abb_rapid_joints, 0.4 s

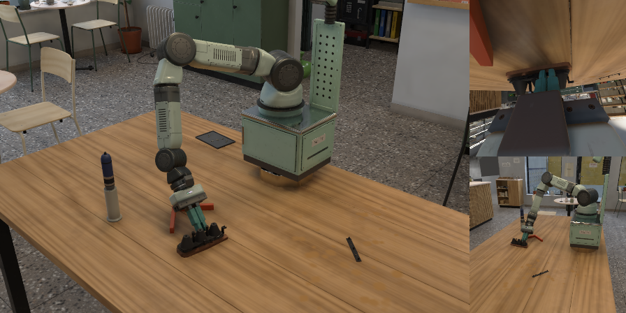R joints 29 68 25 105 52 24 32, 467 56 31, 12 67 -74, -98 17 0, 6. Camera 1294 985 883, -65 -62 -45, -69 73 -1
MoveAbsJ [28.5,68.5,25.4,104.6,52.1,23.8,31.9], vmax, fine, tool0;
g_MoveTo 6.0;

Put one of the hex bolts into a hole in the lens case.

g_MoveTo 21.0;
